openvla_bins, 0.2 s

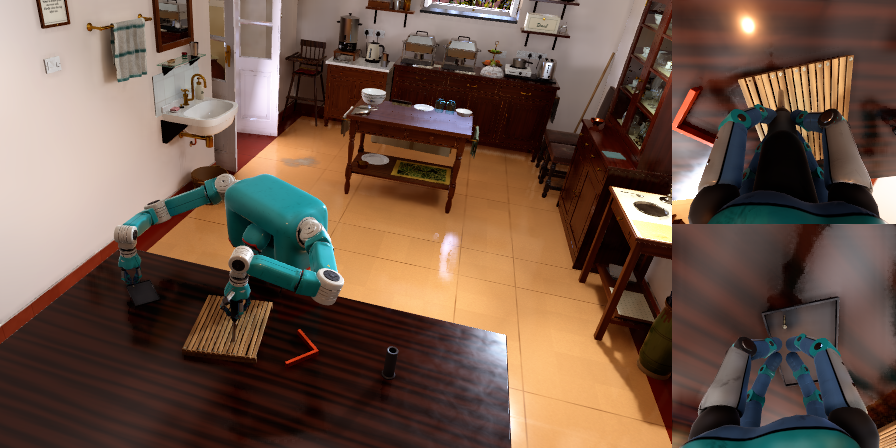R -814 225 2035, -8 87 49, 91 26 -32, 11, tips 0 -12 123, 12 0 123, 0 12 123, -12 0 123. L -339 296 1709, -19 86 47, -85 10 -51, 22, tips 0 18 122, 20 0 122, 0 -17 122, -14 0 122. Base. Camera 2069, 8 -87 -49

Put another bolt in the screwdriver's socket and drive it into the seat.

128 128 128 128 128 128 23 128 128 128 128 128 128 128 128 128 128 128 128 146 135 115 128 110 109 14 128 128 128 129 128 128 128 127 128 128 128 128 128 128 128
